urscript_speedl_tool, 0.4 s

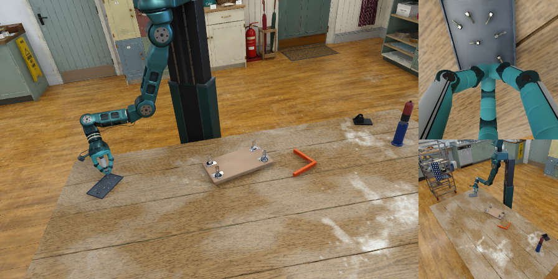R -573 822 1016, 8 98 -17, -45 18 88, 0, tips 0 -5 152, 4 3 152, -5 3 152. Base. Camera 870, -6 56 82, 99 11 0

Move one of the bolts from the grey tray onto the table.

speedl(in_tool([0.059, 0.066, -0.013, -0.20, -0.02, -0.42]), a=5)
rq_move(248)
set_thumb([0.000, 0.000, 0.000])
set_index([0.000, 0.000, 0.000])
set_middle([0.000, 0.000, 0.000])
set_base([0.000, 0.000, 0.000])
